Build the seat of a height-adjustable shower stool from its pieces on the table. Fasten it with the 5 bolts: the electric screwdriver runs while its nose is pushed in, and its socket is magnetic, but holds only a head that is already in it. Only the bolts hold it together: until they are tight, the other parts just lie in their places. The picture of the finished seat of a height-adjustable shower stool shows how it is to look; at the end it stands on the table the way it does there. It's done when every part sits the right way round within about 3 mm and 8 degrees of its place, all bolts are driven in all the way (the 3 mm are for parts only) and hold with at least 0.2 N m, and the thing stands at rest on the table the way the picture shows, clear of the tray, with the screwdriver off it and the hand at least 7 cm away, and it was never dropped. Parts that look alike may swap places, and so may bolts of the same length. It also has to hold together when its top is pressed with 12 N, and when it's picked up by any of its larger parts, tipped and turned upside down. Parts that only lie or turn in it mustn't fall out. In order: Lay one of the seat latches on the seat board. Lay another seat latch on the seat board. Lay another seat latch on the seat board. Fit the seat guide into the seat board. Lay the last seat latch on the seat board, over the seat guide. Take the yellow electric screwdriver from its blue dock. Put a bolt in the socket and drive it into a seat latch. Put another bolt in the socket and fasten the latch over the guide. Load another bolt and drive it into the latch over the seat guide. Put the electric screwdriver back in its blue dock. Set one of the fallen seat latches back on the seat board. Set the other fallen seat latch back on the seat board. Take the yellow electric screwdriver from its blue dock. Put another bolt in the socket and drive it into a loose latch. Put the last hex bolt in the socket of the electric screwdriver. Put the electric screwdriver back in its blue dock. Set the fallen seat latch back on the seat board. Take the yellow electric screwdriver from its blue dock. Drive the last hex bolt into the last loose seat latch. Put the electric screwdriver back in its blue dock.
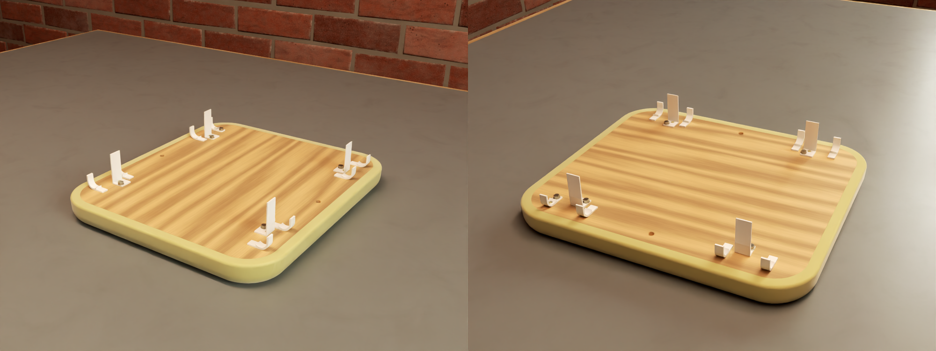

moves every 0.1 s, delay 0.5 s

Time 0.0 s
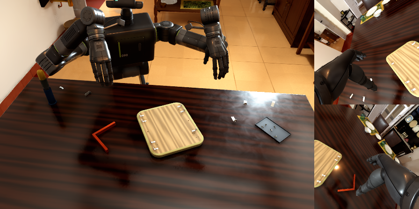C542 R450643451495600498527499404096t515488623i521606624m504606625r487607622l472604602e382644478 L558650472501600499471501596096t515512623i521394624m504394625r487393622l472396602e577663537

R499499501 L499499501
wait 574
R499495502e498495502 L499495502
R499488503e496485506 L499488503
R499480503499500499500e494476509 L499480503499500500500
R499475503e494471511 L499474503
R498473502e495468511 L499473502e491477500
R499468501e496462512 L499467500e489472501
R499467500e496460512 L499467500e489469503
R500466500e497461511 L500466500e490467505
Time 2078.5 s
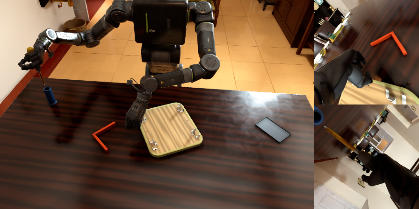C542 R334664499428504431569512429008t515536623i523559625m506560625r490537573l478536571e393684606 L472714447500600499558501581012t517473606i517433608m506457574r490460566l479461560e561663494

Rt503522489m499489494
Rt504525485i497485493m499488494
Rt505525483i497484492m500488493
Rt504526484i497482492m500488494
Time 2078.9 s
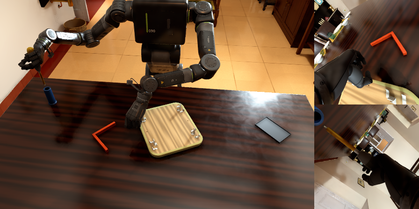C542 R334664499428504431569512429006t515537623i524558625m506558625r490537573l478536571e393684606 L472714447500600499558501581012t517473606i517433608m506457574r490460566l479461560e561663494

hold
hold
Rt505525484i497480491m500490494
Rm500490494
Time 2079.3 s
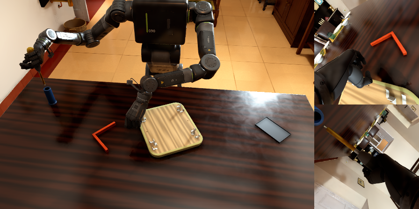C542 R334664499428504431569512429000t516549619i522555624m505549621r490537573l478536571e393684606 L472714447500600499558501581012t517473606i517433608m506457574r490460566l479461560e561663494

Rt504525484
Ri494481491m499491495
Ri494481491
hold
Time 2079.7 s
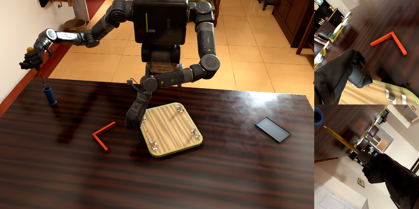C542 R334664499428504431569512429000t516551619i523555624m505547620r490537573l478536571e393684606 L472714447500600499558501581012t517473606i517433608m506457574r490460566l479461560e561663494

Rt504524485i494480490
Rt505524485
hold
Rt505524484m499494497
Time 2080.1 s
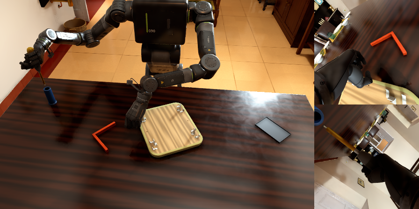C542 R334664499428504431569512429000t516553618i525553624m505542618r490537573l478536571e393684606 L472714447500600499558501581012t517473606i517433608m506457574r490460566l479461560e561663494

hold
hold
hold
Ri494480490
hold
hold
Rt506525484i495479489
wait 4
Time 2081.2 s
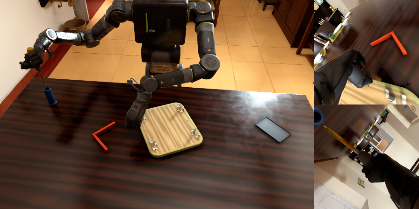C542 R334664499428504431569512429000t516553619i523553625m505541618r490537573l478536571e393684606 L472714447500600499558501581012t517473606i517433608m506457574r490460566l479461560e561663494

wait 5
Ri495478489
hold
Rt507525483
hold
hold
hold
